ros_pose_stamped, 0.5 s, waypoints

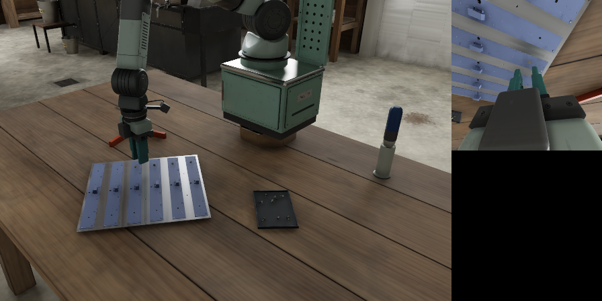R 437 -114 44, -2 0 -100, -7 -100 0, 23. Camera 975 748 609, -63 -61 -48, -70 72 0
pose: {position: {x: 0.4365, y: -0.1137, z: 0.0443}, orientation: {x: -0.999, y: 0.037, z: 0.008, w: 0.001}}
gripper: {position: 0.0231}

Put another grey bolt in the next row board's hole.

pose: {position: {x: 0.3938, y: -0.0290, z: 0.0627}, orientation: {x: -0.967, y: -0.222, z: 0.122, w: -0.028}}
gripper: {position: 0.0201}
